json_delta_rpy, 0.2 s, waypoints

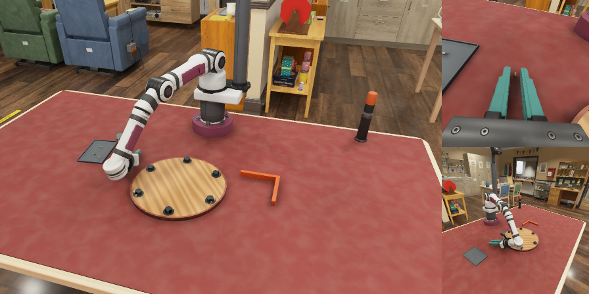R 285 -211 16, -89 -25 -38, -27 96 0, 16. Camera 1225 368 724, -81 -22 -54, -27 96 1

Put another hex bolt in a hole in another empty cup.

{"arm": {"position": {"x": 0.0, "y": 0.0, "z": -2.0}, "rotation": {"roll": -0.9, "pitch": 3.1, "yaw": 0.1}}}
